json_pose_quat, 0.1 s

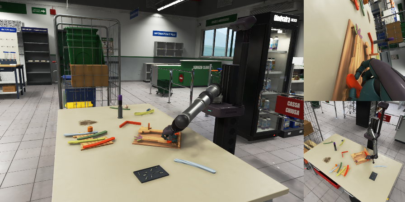R 584 279 35, -43 -31 -84, 55 -83 3, 11, tips 18 28 107, 19 65 108, 6 45 63, -10 43 56, -22 42 51. Base. Camera 1170 1396 573, -36 -91 -22, -93 37 3
{"arm": {"position": [0.584, 0.279, 0.035], "rotation": [0.092, 0.920, 0.274, -0.263], "gripper": 0.011, "thumb": [0.018, 0.028, 0.107], "index": [0.019, 0.065, 0.108], "middle": [0.006, 0.045, 0.063], "ring": [-0.010, 0.043, 0.056], "little": [-0.022, 0.042, 0.051]}, "base": [0.000, 0.000, 0.000]}

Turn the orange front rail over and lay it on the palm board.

{"arm": {"position": [0.585, 0.279, 0.031], "rotation": [0.092, 0.921, 0.273, -0.264], "gripper": 0.000, "thumb": [0.018, 0.041, 0.100], "index": [0.021, 0.051, 0.101], "ring": [-0.010, 0.043, 0.055], "little": [-0.021, 0.042, 0.051]}}
